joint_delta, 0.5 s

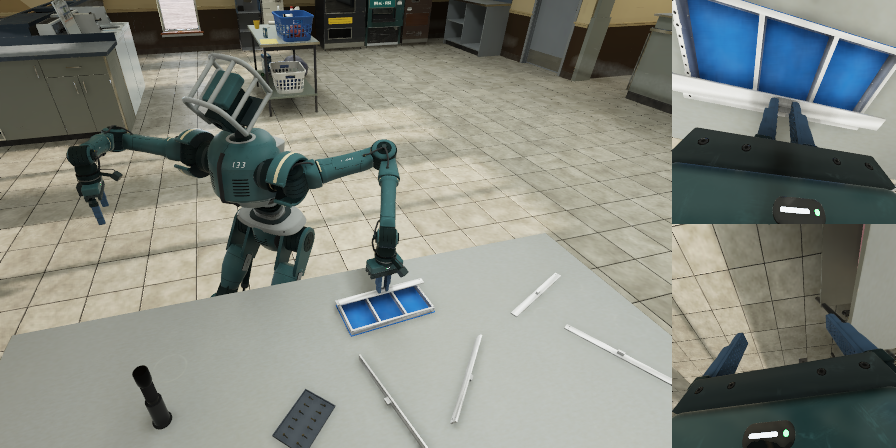R joints 108 72 -91 113 -79 102 -98, 390 -336 261, 1 0 -100, 64 77 0, 110. L joints 72 136 -105 115 -89 59 25, 76 578 69, 0 0 -100, 75 -66 0, 17. Torso joints 354. Base. Camera 997 913 999, -72 -40 -57, -49 87 0

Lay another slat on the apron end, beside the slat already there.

L506480461489477464513483 B500500500
